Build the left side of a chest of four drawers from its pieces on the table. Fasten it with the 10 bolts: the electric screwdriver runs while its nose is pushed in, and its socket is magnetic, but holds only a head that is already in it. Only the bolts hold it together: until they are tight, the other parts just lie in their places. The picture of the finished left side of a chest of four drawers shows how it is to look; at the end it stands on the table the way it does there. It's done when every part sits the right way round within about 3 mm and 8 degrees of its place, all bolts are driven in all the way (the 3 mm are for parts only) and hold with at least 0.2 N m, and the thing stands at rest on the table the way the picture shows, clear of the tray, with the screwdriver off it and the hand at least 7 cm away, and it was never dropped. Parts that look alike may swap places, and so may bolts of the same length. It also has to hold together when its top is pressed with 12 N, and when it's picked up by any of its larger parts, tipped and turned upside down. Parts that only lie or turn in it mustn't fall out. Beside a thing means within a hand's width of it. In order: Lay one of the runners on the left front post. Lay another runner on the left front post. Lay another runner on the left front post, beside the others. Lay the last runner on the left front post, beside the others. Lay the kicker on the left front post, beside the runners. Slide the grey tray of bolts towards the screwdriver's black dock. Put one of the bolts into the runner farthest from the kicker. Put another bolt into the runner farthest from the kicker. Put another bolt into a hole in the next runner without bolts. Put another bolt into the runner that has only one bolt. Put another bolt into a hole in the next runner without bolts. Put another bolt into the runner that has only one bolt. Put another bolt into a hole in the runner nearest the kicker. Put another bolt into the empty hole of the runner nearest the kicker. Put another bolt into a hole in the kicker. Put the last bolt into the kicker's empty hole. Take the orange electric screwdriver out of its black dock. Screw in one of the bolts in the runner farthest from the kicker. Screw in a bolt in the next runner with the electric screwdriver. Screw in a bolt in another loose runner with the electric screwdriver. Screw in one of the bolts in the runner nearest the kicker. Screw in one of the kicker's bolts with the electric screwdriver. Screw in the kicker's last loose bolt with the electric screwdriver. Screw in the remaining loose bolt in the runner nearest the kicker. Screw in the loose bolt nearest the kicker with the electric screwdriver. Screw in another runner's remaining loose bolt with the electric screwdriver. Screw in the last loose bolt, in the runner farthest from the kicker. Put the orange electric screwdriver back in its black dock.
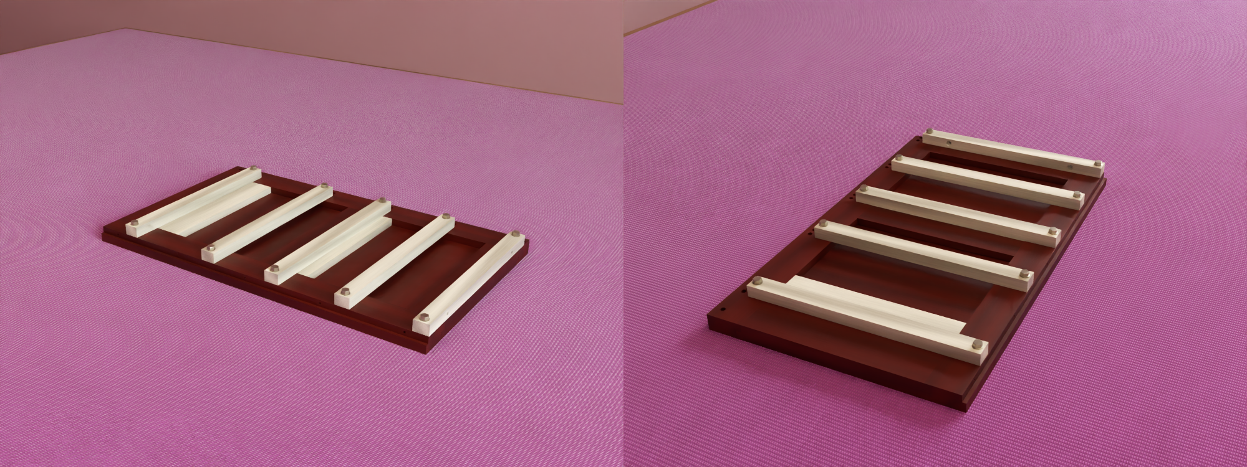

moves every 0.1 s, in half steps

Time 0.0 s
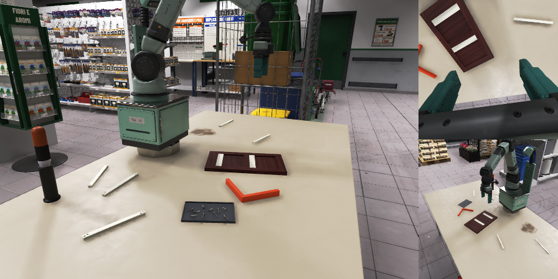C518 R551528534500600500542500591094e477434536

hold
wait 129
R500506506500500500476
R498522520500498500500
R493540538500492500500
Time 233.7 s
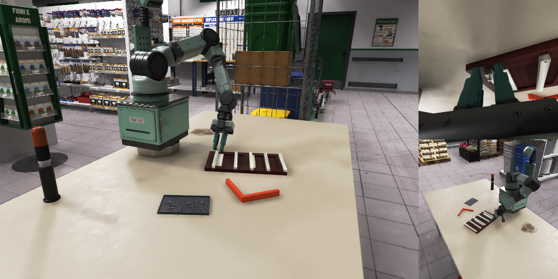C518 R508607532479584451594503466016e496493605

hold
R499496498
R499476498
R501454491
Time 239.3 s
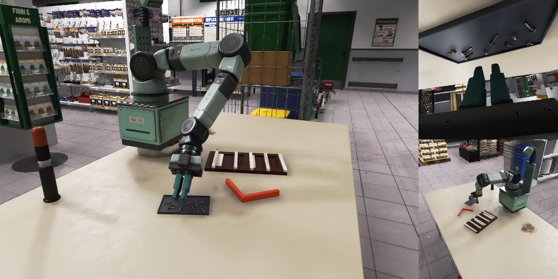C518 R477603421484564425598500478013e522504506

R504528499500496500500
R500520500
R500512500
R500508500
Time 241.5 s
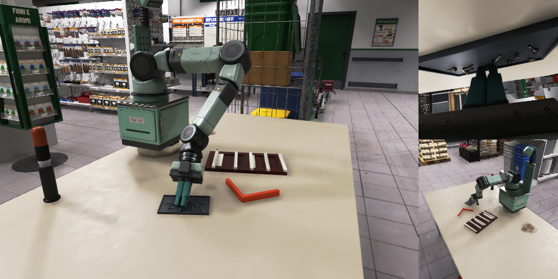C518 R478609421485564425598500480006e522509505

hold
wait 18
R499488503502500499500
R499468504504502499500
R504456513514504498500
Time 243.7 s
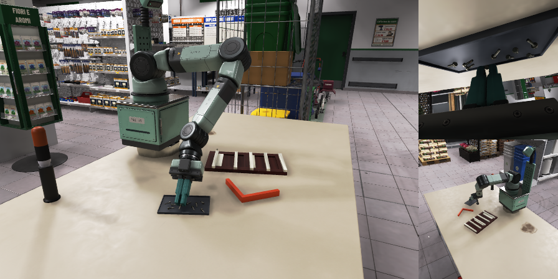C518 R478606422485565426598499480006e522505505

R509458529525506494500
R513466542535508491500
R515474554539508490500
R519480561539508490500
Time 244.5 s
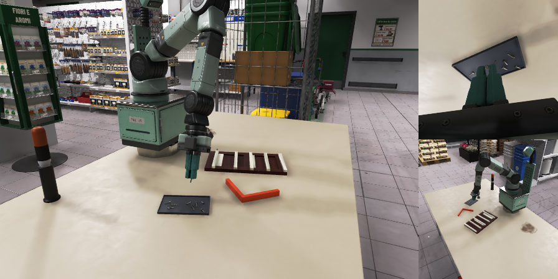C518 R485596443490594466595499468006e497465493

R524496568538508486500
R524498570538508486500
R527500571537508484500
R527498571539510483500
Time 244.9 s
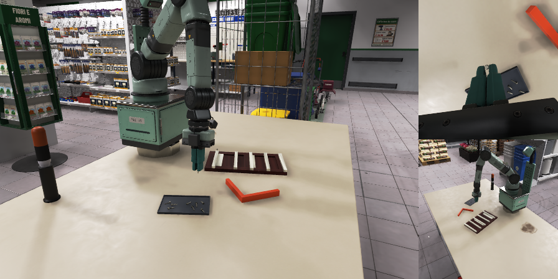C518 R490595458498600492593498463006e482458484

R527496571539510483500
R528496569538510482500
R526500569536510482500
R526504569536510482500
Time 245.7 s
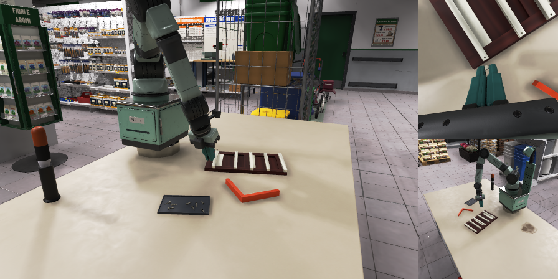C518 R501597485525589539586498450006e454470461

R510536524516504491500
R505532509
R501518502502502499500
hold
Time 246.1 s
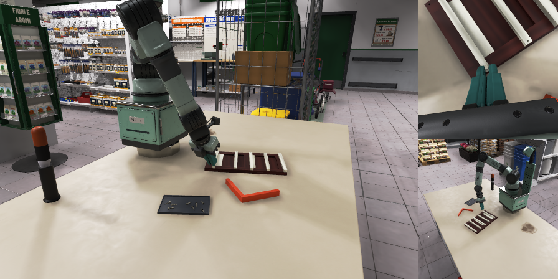C518 R502603488529584545585498448006e450480456

hold
hold
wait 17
R499502503
hold
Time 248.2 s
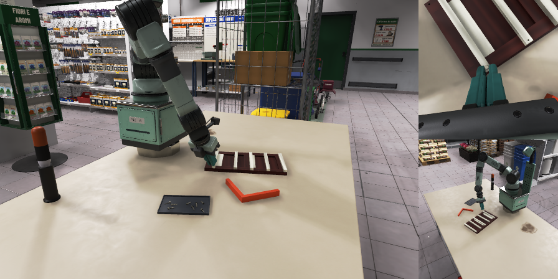C518 R502603488530584545585498447006e450480456

R499504503
hold
R498504501
R500504500
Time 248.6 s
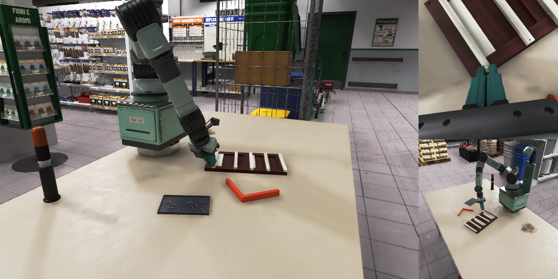C518 R502604488529584545585498447006e450480455

R500506500
R500506500
R500506500
R500506500
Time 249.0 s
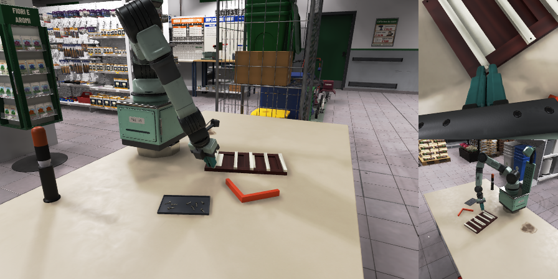C518 R502605488530584545585498447006e450482455

R498508501
R497508499
R499504498
hold
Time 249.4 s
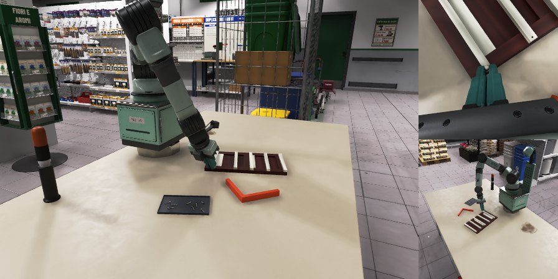C518 R502606488530584545585498447006e450483454

hold
hold
hold
hold
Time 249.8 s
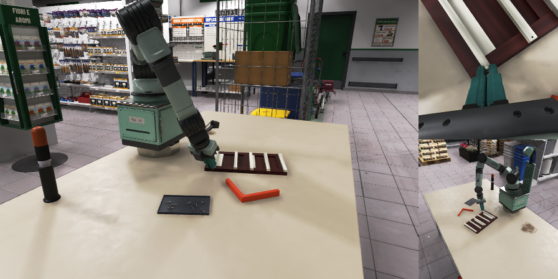C518 R502606488530584545585498447006e450483454

hold
hold
hold
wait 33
R500500500500500500514
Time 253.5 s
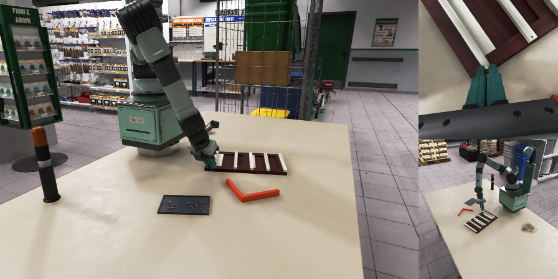C518 R502606488530584545585498447006e450483454

R500500500500500500508
hold
hold
R500498500500500500510
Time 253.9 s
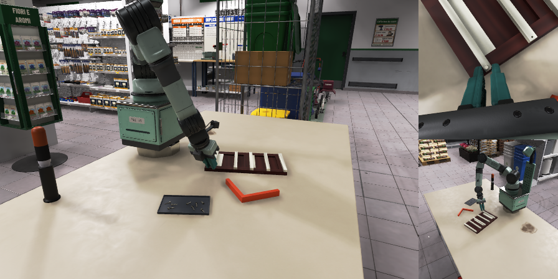C518 R502606488530584545585498447014e450483454

R499480498
R498456494
R486444471502504499500
R471444442505510496500
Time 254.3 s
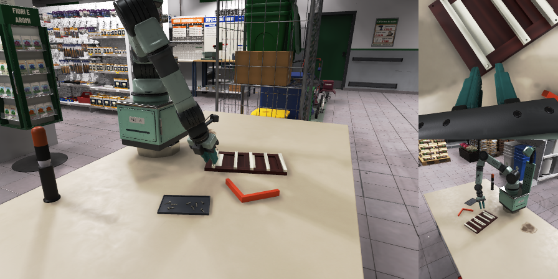C518 R500599486530584545585498447024e447476457

R461458416509518495500
R456472401510524493500
R456486394512528492500
R456492394513532489500
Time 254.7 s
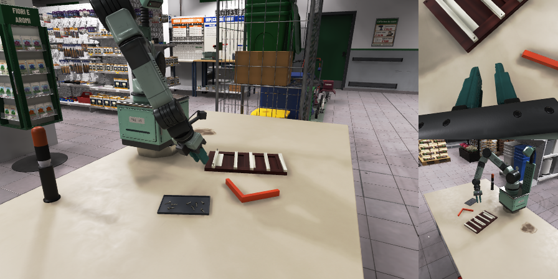C518 R492592466541580544575498434024e431475457

R456496394515534487500
R455496393515534487500e422546493
R456496394513534488500
R456498396508532487500
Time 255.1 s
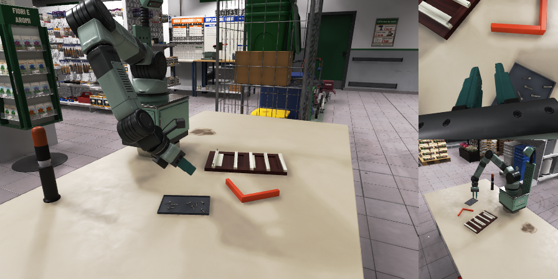C518 R482591444558571540557500418024e415483456

R456506396506526487500
R456516401505520490500
R466528425505514494500
R476538451501508497500
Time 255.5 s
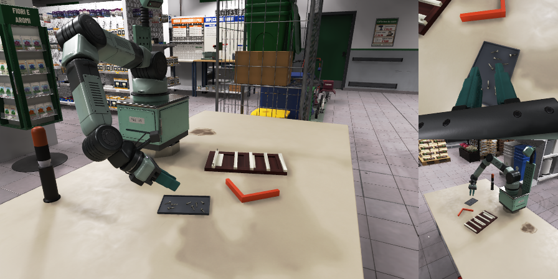C518 R474593426569565533544500410024e409495454

R491530478
R496514493
hold
hold
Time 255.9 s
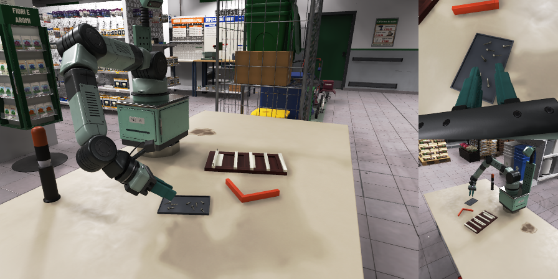C518 R472598421570564532542500409024e410499453

hold
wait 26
R501502502500500500488
R500516506
R499534511500502500500
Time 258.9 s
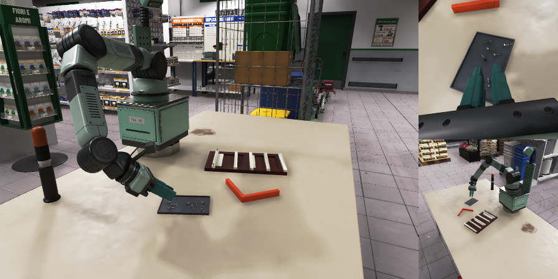C518 R472600422570564532542500409012e409500453

R498542513
R499540511e489532499
R499526504
R498514501
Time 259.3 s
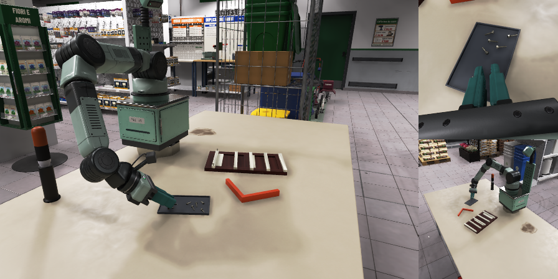C518 R472607424570564531541500409012e408506452

R497508499
R498508501
R500506500
R500506500
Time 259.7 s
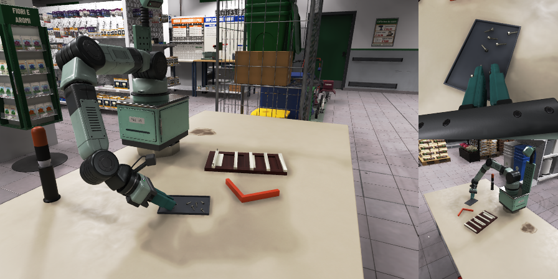C518 R471608424570564531541500409012e408507452

R500504500
R500504500
hold
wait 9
R500502500500500500488
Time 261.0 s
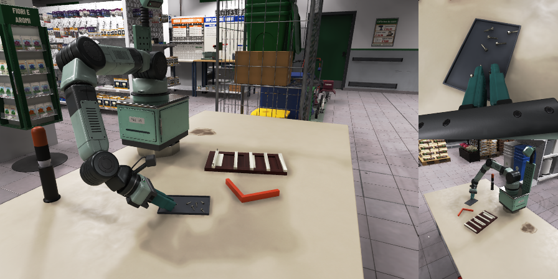C518 R471609424570564532541500409012e408508452

hold
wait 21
R500500500
R501480502
R504458507499498503500
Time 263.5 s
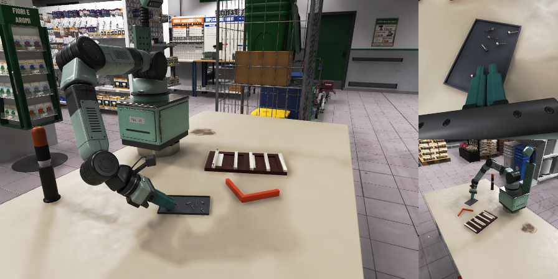C518 R471609424570564532541500409006e408507452

R521442525495494510500
R541442550492490519500
R553458569489488525500
R560474577486486530500
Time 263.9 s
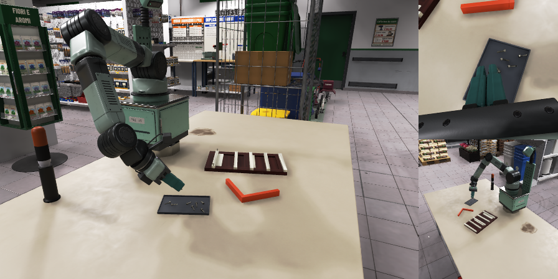C518 R479597433560574531547500411006e415488454

R565490580484484530500
R567498577484484530500
R567502577484486530500
R567500577482486529500
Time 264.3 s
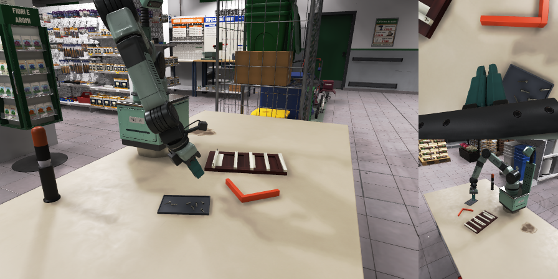C518 R491596448542586529555501416006e439473458

R564498576480484529500
R563498579480484529500
R559496580479486528500
R556496585479486526500
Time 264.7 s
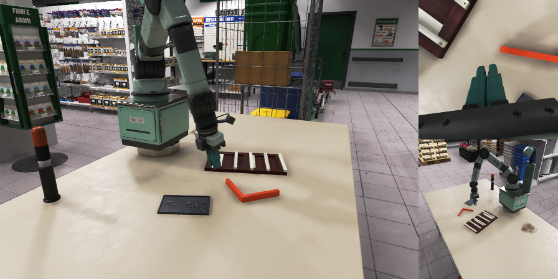C518 R506595466517597517564502423006e470463472

R548496583479486526500e634474617
R546498590479484526500e627482634
R540498592477484526500e613490644
R535496590476486524500
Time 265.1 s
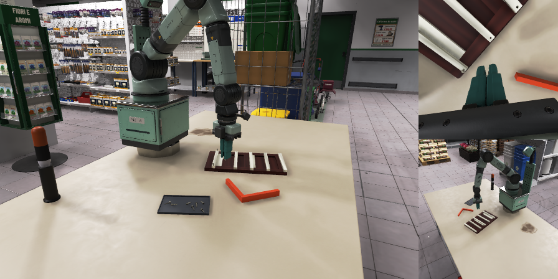C518 R515595484498600503571503430006e496459498

R532496593476486524500
R529494591476486522500
R529494591474486523500
R530496595474486523500e530530667
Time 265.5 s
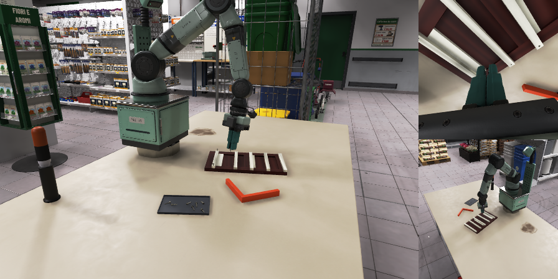C518 R521594503482597484577504436006e510461534

R530502602474484523500
R529508598473484521500
R524520589474486519500
R520534576479490513500
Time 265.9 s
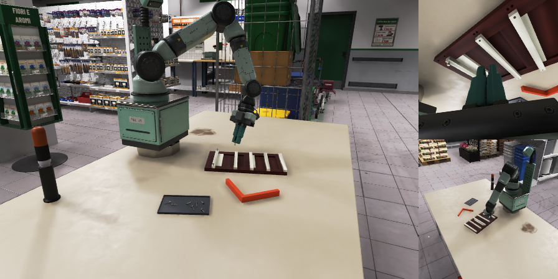C518 R527595523470588464583505444006e512471565

R512542551486494509500
R507540521
R502528506
R501512502
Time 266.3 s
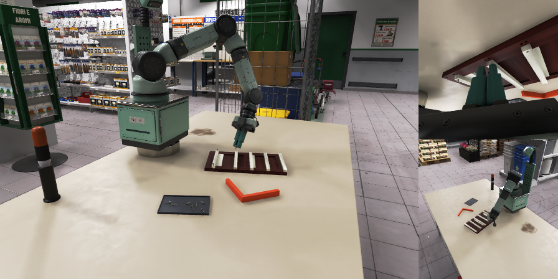C518 R529603530468585458584505446006e514481574

R501504502500498500500
hold
R499500498500500500500
hold
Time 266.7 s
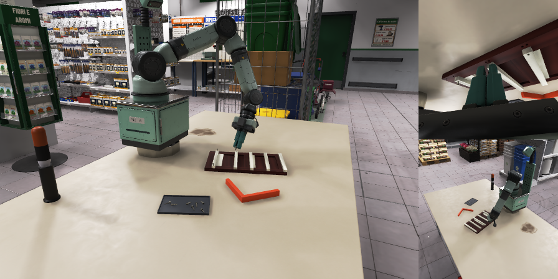C518 R529604530468585457584505447006e514482574

hold
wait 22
R501500497
R505502494
R505504494
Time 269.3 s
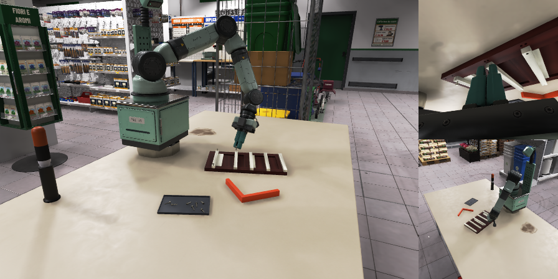C518 R529604529468585458584505446006e515482573

R503504497
R500504500
R498506501
R498506501
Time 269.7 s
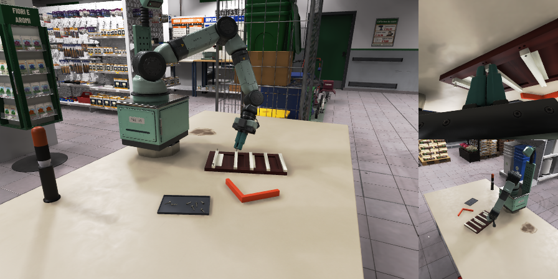C518 R529605529468585458584505446006e515483573

R500506500
R500506500
R500506500
R500506500
